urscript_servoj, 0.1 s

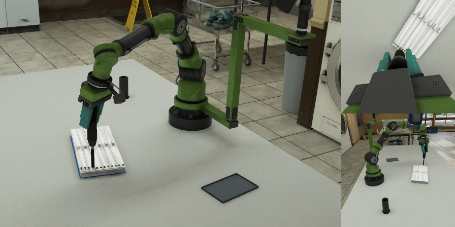R joints -40 40 -19 64 -31 90 60, 490 208 947, 15 -25 -96, -86 -51 -1, 36. Camera 950 1445 1538, -47 -79 -40, -87 50 3
servoj([-0.7026, 0.7057, -0.3314, 1.1122, -0.5463, 1.5712, 1.0465])
rq_move(156)

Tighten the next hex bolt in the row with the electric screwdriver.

servoj([-0.7015, 0.7136, -0.3309, 1.1121, -0.5481, 1.5778, 1.0415])
rq_move(255)
